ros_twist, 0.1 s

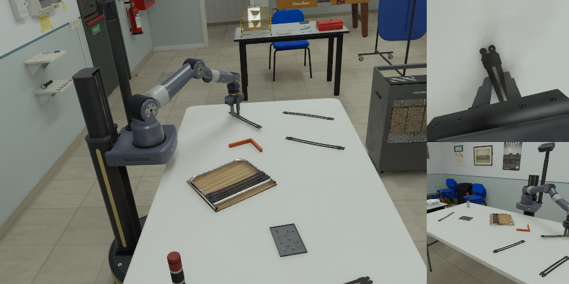R 445 537 27, 0 0 -100, 80 61 0, 27. Base. Camera 597 -1550 986, -13 87 -48, 99 9 -10

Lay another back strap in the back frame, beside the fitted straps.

twist: {linear: {x: 0.025, y: -0.189, z: 0.054}, angular: {x: 0.00, y: 0.00, z: -0.50}}
gripper: {position: 0.022}
cmd_vel: {linear: {x: 0.000, y: 0.000}, angular: {z: 0.00}}
